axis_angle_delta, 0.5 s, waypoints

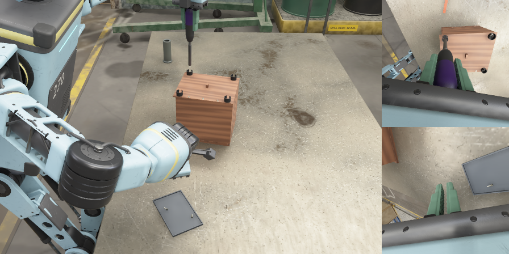R 421 -116 109, -10 47 -87, 21 -85 -48, 7. L 452 315 371, 0 -1 -100, 89 -46 0, 30. Base. Camera 485 -937 881, -2 80 -60, 100 2 0

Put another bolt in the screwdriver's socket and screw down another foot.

right position: -1.7 -3.3 -2.6; rotation: -0.41 0.42 -0.81 36.7; gripper: 0.8
left position: 0.0 0.1 -0.7; gripper: 0.0
base: 0.0 0.0 0.0
